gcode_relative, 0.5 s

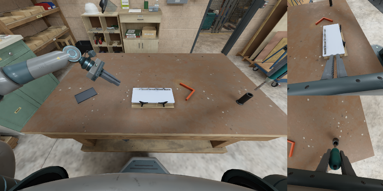R 569 -706 256, -1 2 -100, -49 -87 -1, 32. L 581 170 173, 1 -70 -71, -100 0 0, 9. Base. Camera 132 0 592, 64 1 -77, 2 -100 0

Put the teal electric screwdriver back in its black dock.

T1 G91 G1 X0.1 Y-2.4 Z-53.4 A0.0 B0.0 C0.0 S0.4
T2 G91 G1 X0.0 Y0.0 Z0.0 A0.0 B0.0 C0.0 S9.6
